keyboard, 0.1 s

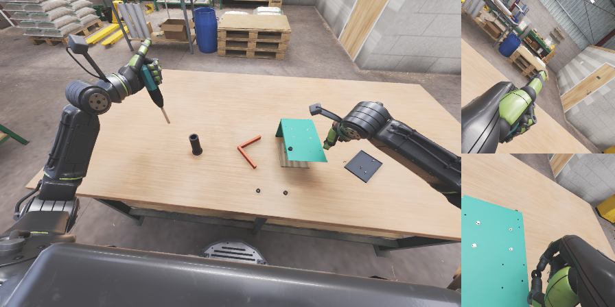R 339 438 359, 0 100 -1, 56 0 83, 3, tips 18 34 106, 19 60 107, 6 45 63, -10 43 56, -22 42 51. L -185 236 493, 92 12 37, 38 -2 -93, 0, tips 65 -96 80, 22 -36 65, 5 -34 70, -11 -34 72, -28 -40 76. Base. Head 6 54. Camera 1359, 0 81 59, 100 0 0

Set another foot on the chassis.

R> d1 f4 x3
